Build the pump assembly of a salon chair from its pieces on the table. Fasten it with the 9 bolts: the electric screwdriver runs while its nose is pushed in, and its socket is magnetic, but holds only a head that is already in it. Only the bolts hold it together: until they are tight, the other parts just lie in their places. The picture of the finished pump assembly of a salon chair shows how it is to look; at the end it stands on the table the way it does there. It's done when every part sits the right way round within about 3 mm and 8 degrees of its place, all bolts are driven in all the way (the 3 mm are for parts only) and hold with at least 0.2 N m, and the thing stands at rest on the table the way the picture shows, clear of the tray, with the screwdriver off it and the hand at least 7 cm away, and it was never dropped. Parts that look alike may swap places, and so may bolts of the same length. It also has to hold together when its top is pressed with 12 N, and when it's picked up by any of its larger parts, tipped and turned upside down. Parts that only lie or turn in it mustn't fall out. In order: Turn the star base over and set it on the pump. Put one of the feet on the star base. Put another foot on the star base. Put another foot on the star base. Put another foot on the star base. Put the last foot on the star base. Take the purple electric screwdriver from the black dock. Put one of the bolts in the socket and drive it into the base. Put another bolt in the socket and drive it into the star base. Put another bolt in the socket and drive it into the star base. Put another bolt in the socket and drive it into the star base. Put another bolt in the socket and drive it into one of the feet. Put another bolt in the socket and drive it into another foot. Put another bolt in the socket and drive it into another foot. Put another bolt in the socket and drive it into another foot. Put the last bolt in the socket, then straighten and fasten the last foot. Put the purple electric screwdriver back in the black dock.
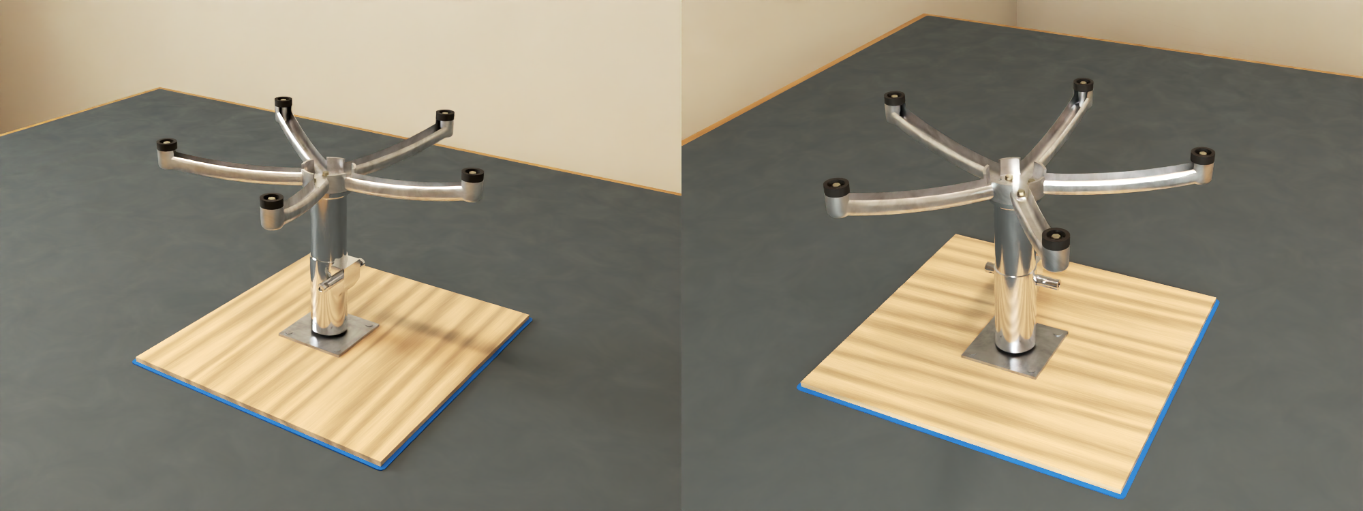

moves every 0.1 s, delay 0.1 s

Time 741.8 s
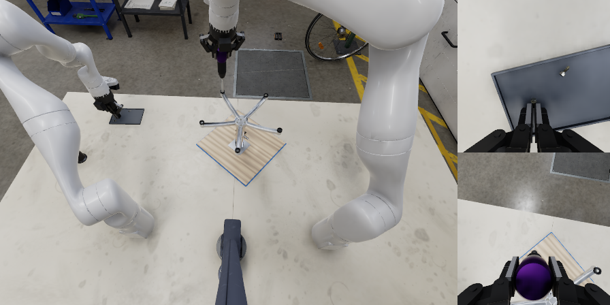C560 R496613409494592538599501513036e564543332 L369698418502600499596498474002e381566363

R496492497499499500500 L528479491499515487500
R490486492500498500500 L537480487499518483500
R481479486499496500500 L541478486500520480500
R472479480499494501500 L542477485501522479500
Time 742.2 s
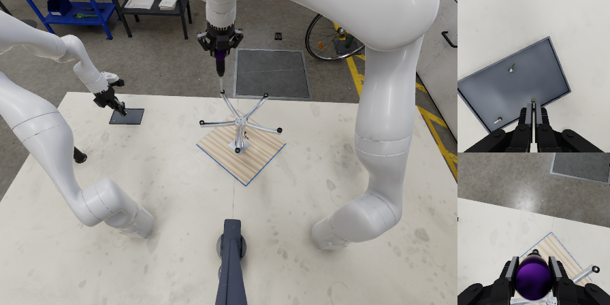C560 R493610407494592538599500515036e562543332 L381690414521598496586479453002e375563357

R467487478500493500500 L542478485503522478500
R460492473500492500500 L542478485505521477500
R458494471501491500500 L541477485506520476500
R461498473501491500500 L543476486507520476500e470520491
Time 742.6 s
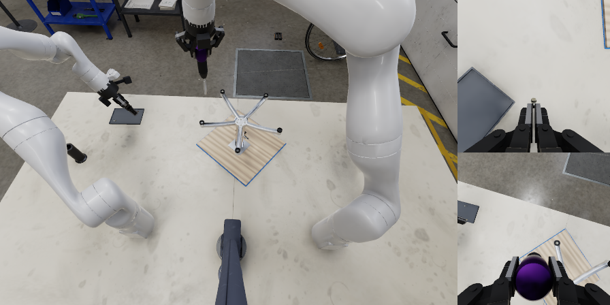C560 R478605397490593536597500525036e555545331 L399680407548587490556460428002e364566351

R466502477500492501500 L543477486509519476500
R473504481500494501500 L544477485510517476500
R481503487500496501500 L544477485511516476500
R488503491500497500500 L545476484512515475500
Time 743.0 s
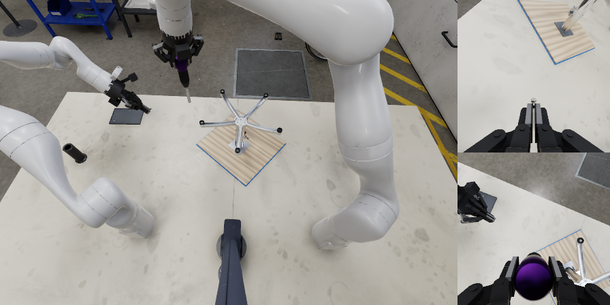C560 R464606388486592536594501535036e547547329 L418670401571568484520458411002e353573347

R495502497 L544476485514513475500
L544477485514512475500
L546478485514510476500
L546480485514508477500
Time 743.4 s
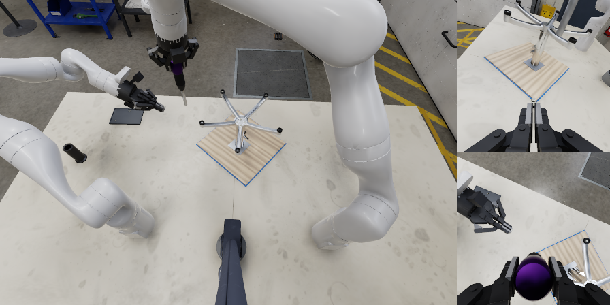C560 R462607386485592535593501537036e545548329 L437660395588543479489476404002e343586346

L541484487513506481500
L533488489510504485500
L524493492506502490500
L515497495503501494500
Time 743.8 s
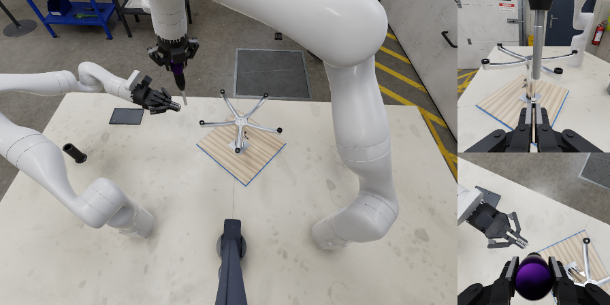C560 R462607387485592535593501537036e545548329 L454654389594523477477496403002e337601348

L507499498
hold
hold
hold
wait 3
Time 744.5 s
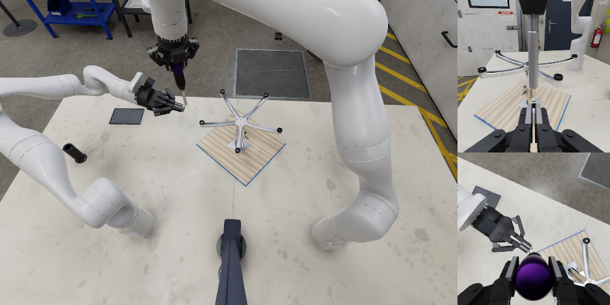C560 R462607387485592535593501537036e545548329 L456653388595520477477499403002e337604349

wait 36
L501499500
L503499499
L505498499
L506497499
L505496499
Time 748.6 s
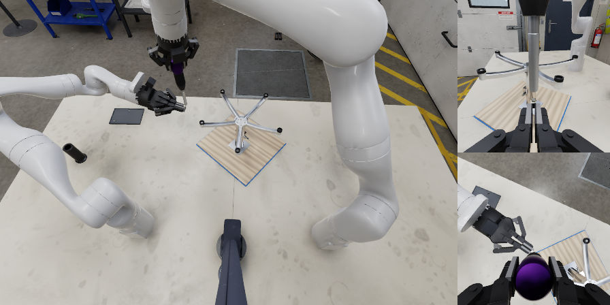C560 R462607387485592535593501537036e545548329 L458653388595520477477499403002e337604349

L504496498
L503495499
L501495500
L500496501
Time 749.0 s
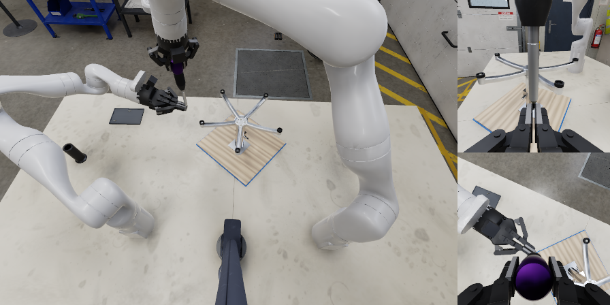C560 R462607387485592535593501537036e545548329 L459651387595520477477499403002e338603350

L499497501
L499498500
L499499499
L500500498
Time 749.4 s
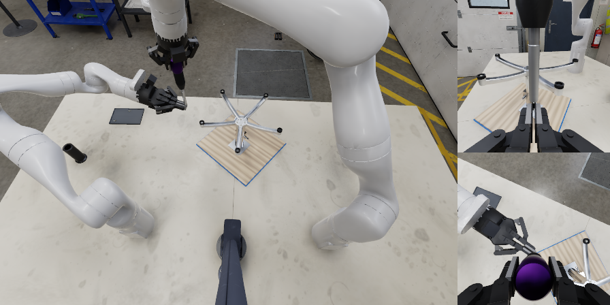C560 R462606387485592536593501537036e546548329 L459650388595521477476499403002e338602349

L501500498
L502499499
L502499501
L501499502
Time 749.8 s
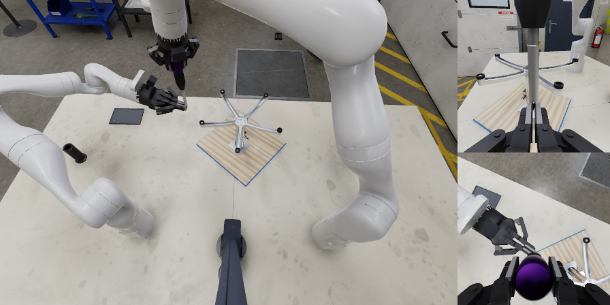C560 R462606386485593535593501537036e545548329 L460650387595521477477499403002e338602349

L499499503
L498499501
L498499500
L498499498
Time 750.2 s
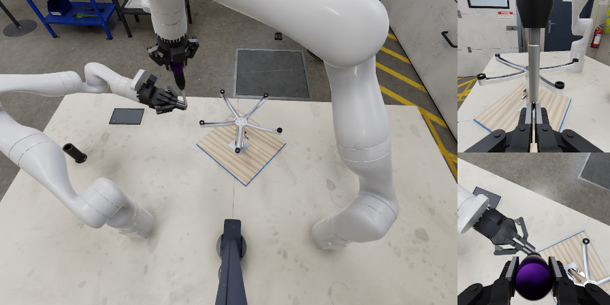C560 R462606387485592536593501537036e545548329 L459650388595521477476499403002e338602350

L500499497
L501499497
hold
hold
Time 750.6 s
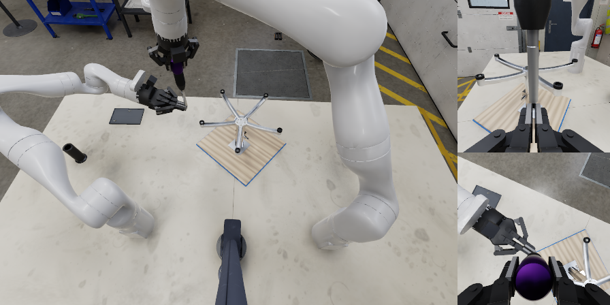C560 R462607386485593534593501537036e545548329 L459650387595521477477499403002e338602349

hold
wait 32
L500499500
L501498501
L501497502
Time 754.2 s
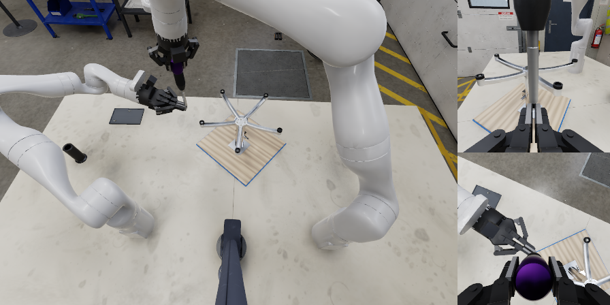C560 R462607386485593534593501537036e545548329 L459650387595520477477499403002e337602349

L501495501
L501495500
L501495500500500498500
L501496500499500496500
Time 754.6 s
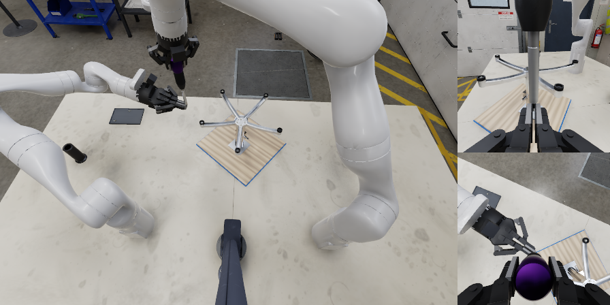C560 R462606387485592535593501537036e545548329 L460649387595521477477499403002e338601349

L501497499498500492500
L502498499498500489500
L502499499497500488500
L502499499498500489500
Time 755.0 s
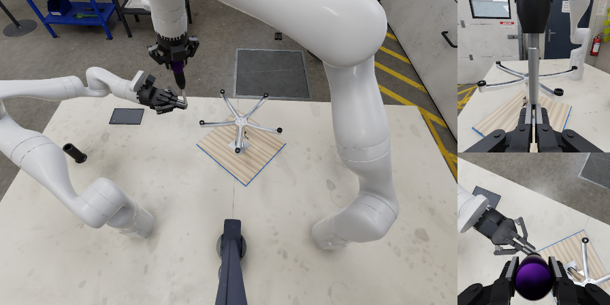C560 R463605386486593535593501537036e545548329 L460649387597511477477499403002e336609350

L502499499499500493500
L501499500499500496500
L501501500
L501503500
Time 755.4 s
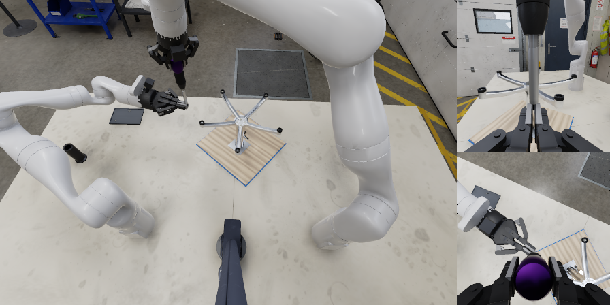C560 R463605387486593535593500537036e545548329 L461649387597501477477499403002e334619350

hold
hold
hold
hold
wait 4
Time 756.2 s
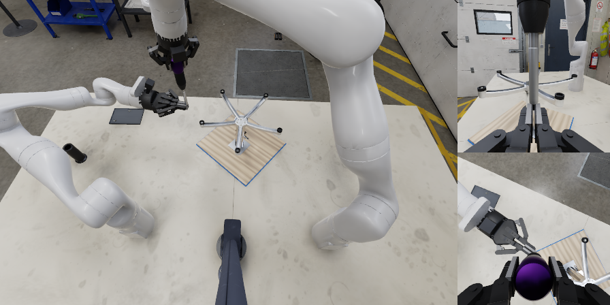C560 R463606387486593535593500537036e545548329 L461650387597500477477499403002e334620351

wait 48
L500499499500500500509
hold
hold
hold
hold
